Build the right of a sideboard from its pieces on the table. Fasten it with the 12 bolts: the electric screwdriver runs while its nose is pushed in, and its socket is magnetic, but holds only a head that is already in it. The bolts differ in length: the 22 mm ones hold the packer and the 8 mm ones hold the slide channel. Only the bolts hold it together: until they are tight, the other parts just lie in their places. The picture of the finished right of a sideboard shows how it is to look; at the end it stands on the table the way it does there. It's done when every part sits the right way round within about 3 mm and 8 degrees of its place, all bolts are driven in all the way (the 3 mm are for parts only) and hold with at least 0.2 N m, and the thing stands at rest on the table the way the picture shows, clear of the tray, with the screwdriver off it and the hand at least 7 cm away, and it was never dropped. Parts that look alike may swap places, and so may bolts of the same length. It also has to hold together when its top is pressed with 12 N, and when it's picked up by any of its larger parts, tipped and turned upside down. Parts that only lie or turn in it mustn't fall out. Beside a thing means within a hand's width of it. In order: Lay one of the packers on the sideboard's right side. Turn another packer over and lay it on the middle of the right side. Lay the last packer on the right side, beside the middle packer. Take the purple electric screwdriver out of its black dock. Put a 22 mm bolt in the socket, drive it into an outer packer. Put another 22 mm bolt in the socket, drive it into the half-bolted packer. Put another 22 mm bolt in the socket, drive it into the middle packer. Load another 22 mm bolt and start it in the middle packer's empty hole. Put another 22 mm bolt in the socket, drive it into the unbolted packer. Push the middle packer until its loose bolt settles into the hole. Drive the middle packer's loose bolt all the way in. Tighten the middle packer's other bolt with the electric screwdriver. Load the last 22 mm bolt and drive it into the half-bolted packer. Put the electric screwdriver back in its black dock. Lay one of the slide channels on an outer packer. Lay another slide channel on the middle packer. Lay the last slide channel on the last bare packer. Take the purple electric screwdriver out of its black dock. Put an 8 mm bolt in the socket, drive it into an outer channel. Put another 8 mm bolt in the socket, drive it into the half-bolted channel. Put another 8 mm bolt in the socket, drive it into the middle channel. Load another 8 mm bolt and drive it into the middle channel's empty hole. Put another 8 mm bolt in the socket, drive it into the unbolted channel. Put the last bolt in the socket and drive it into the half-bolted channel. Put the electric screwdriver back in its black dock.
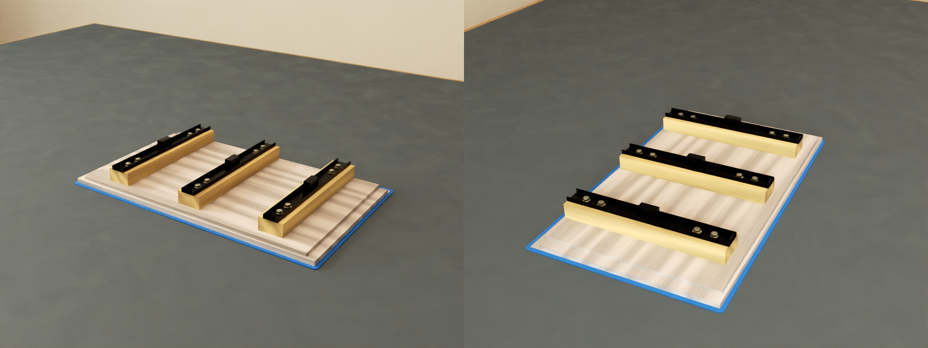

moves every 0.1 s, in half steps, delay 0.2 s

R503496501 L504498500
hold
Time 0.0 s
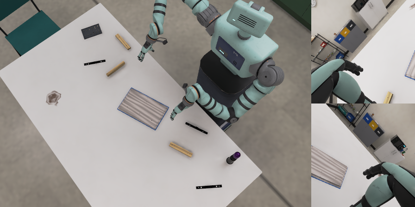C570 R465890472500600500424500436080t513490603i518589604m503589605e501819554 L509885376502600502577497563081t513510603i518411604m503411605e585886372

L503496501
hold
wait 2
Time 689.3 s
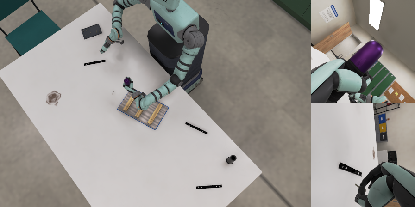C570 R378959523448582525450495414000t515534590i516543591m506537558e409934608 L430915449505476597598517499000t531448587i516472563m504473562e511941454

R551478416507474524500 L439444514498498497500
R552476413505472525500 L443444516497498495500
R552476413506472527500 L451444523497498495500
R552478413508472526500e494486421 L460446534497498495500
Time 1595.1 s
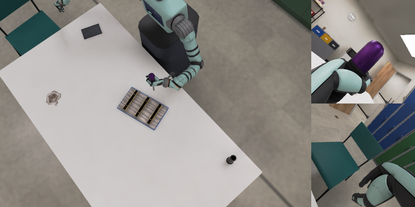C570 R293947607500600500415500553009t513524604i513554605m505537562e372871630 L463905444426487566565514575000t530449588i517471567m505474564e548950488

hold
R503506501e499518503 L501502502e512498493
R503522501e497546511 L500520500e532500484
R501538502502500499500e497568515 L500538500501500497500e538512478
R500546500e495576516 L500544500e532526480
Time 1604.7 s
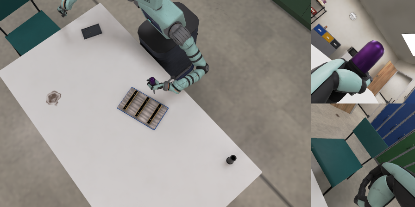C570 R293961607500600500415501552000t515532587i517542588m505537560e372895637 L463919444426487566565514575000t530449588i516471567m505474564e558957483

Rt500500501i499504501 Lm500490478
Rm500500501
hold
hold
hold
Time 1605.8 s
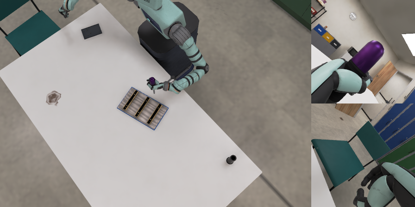C570 R299962603499600500409499542001t515529590i515550592m505537562e374893641 L463919444426487566565514575000t530449588i516471567m505474564e558957483

R575510446499454503500
R575510446499454503500
R576508448500454500500
R577510449500454500500
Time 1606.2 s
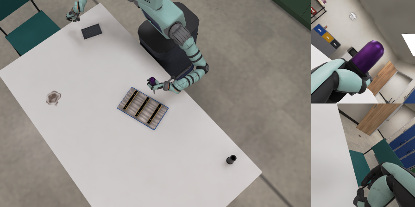C570 R315964591496600500400496508001t515529590i515550592m505537562e378888646 L463919444426487566565514575000t530449588i516471567m505474564e558957483

R577512449499454503500
R577512449499454503500
R575508450498456501500
R563506457498462501500
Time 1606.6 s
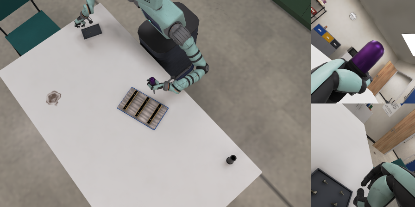C570 R332967579494600499404494473001t515529590i515550592m505537562e380887647 L463919444426487566565514575000t530449588i516471567m505474564e558957483

R548506471498470501500
R530504483500482500500
hold
R503498501
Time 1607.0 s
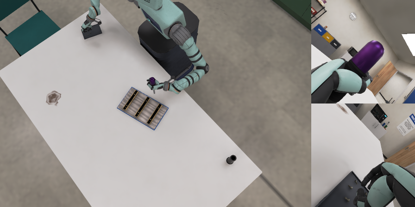C570 R343969572493600497412493453001t515529590i515550592m505537562e380888648 L463919444426487566565514575000t530449588i516471567m505474564e558957483

hold
hold
Lm500490479
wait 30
Lm501490478
hold
hold
hold
hold
hold
hold
hold
hold
Lm500490479
hold
hold
hold
hold
R504500502500502500500
R508512507498508501500
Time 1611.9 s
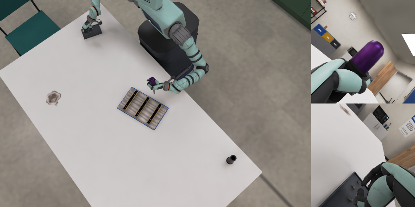C570 R343969572494600497412493452001t515529590i515550592m505537562e380888648 L463919444426487566565514575000t530449588i516471567m505474564e558957483

R513522511498514501500
R513526511500514500500
R508522507500510500500
R505518504
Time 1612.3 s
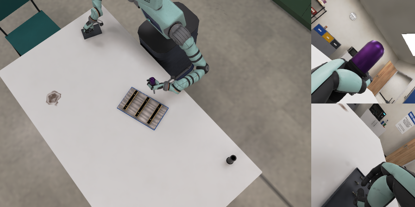C570 R345974574493600497409493460001t515529590i515550592m505537562e379892647 L463919444426487566565514575000t530449588i516471567m505474564e558957483

R504514502 Lm500490478
R503506501
hold
hold
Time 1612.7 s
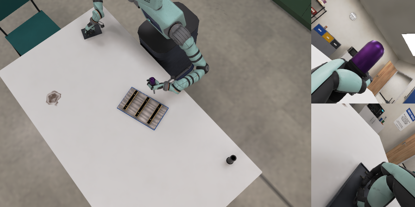C570 R345977574493600497408493462001t515529590i515550592m505537562e378895647 L463919444426487566565514575000t530449588i516471567m505474564e558957483

Rt500502501i500497500
Rt500504501i501495500
hold
Rt500504500i501495500
Rt500503500i500496500
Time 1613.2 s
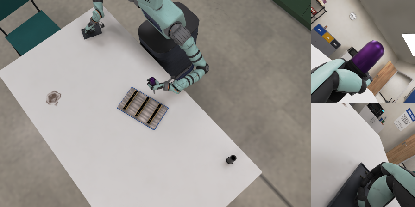C570 R345977574493600497408493462000t515533590i516546592m505537562e378895647 L463919444426487566565514575000t530449588i516471567m505474564e558957483

Rt500499500i499500500
Rt500501499i500498499m500500499
Rt501502498i501498498m500500497
hold
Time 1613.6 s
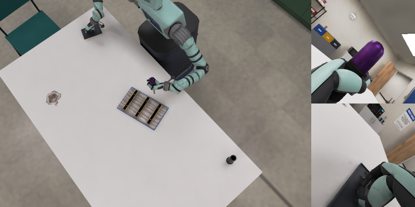C570 R345977574493600497408493462000t514533590i516544592m505537562e378895647 L463919444426487566565514575000t530449588i516471567m505474564e558957483

Rm500500497
Rm500500497
hold
Rm500500498
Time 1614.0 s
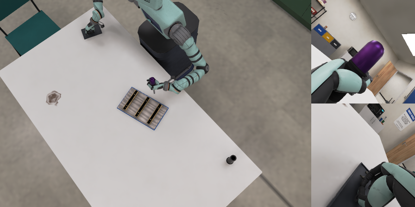C570 R345977574493600497408493462000t515533590i516544591m505537558e378895647 L463919444426487566565514575000t530449588i516471567m505474564e558957483

hold
hold
hold
hold
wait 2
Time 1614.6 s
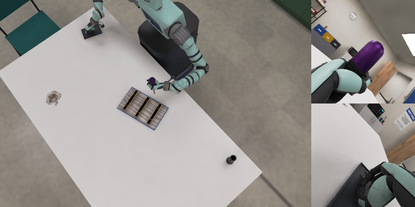C570 R345977574493600497408493462000t515533590i516544591m505537556e378895647 L463919444426487566565514575000t530449588i516471567m505474564e558957483

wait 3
L499494503m499490479
R502494503502500499500t500502500i500498500 L488488500
R503488501505500497500t500501500 L475482496499502498500
R507476484515496498500m500500501 L461476497m500490479
R517468465522490499500e478506469 L453470494500502496500
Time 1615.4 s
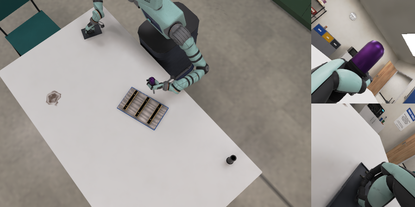C570 R346977574494600499408494462000t515533590i516544592m505537556e378894647 L461917444426487566565514575000t530449588i516471567m504474564e557956480

R530468439523480503500i500499499 L447464491500504496500
R541470417522474511500m500500501 L443460489501504497500
R546474410520472514500 L440460488500502496500
R546476410517470513500m500500501 L439458489500500496500m501490479
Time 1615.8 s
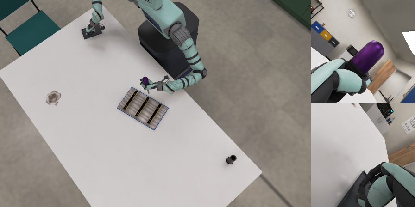C570 R350971564492599513413499451000t515533590i516544592m505537557e372899637 L449911442428488569568512573000t530449588i516471567m504474564e550951468

R547474412517470513500 L440458491500500496500
R547470412516472516500m500500501 L439458493500502496500
R546472410514472517500e482528395 L439460493500502496500
R546472410513470518500 L440462492500502496500e451458454
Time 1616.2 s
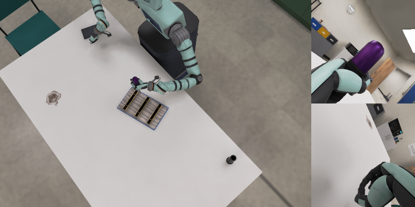C570 R360966544477594524426499433000t515534590i516544591m505537558e365910618 L435903439430490570570509571000t530449588i516471567m505474564e541943455

R549470412509472520500 L441462494500502496500
R550470414505472520500 L440464495500502496500
R550468414505472520500 L441464497502502495500
R550470414506472522500 L443464500502502495500
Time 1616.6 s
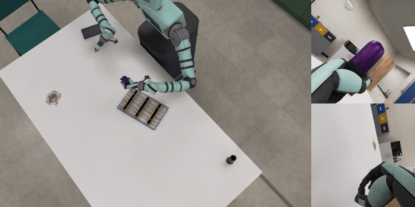C570 R369959523458587525443496418000t515534590i516544591m505537559e365914595 L421896437432491573572507569000t530449588i516471566m505474564e529935446

R549472412506470522500e521496408 L443466505500502496500
R546472414506470522500 L443468509500502496500i501492475
R544472415506472522500 L446466514500502496500
R544472415503472521500 L447466521502504495500
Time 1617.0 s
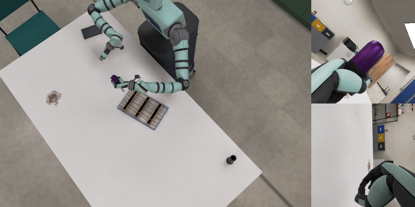C570 R378954505441579519461493408000t515534590i516544591m505537559e368914578 L409890437434491574574504567000t530449588i516471566m505474563e519930442

R546472414503470521500e533476428 L451470530501504493500i501492476
R546472414505470520500i500499500 L454476540501504493500
R547470413505470520500 L456480548501506493500m500489480
R547470412505470520500e545466438 L458484556501506493500
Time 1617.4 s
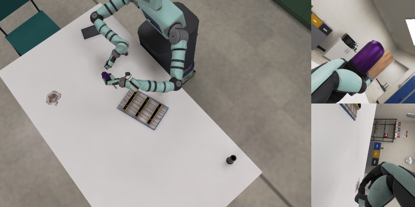C570 R389947482424565506486493401000t515534590i516543591m505537559e378909556 L396884442437493577577500564000t530449587i517471566m505475563e506922439

R543472414506470522500 L463486556501506493500
R543472418505470520500t500501500 L468484553501506493500
R534474435503476514500 L474486547502504495500
R523480455501482511500 L480490539500504496500m500489481
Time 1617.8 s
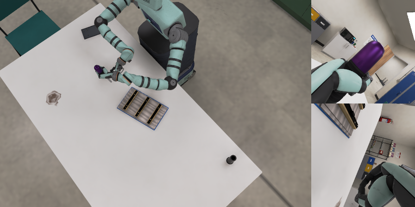C570 R399941462414551492508498400000t515534590i516543591m505537559e389903543 L387882452440494580580495559000t530449587i517471566m505475563e498917439

R511488478 L489492525
R501494497498496501500 Li500492476
L501496506
R499498503
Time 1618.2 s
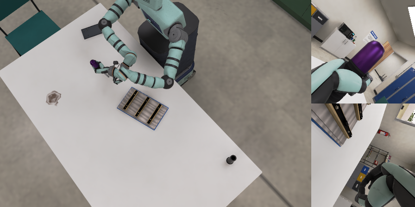C570 R403938452412545484518501402000t515534590i516543591m505537559e392901540 L383881458442495581582493557000t530449587i517471566m504475563e495915440

hold
hold
R500496504
hold
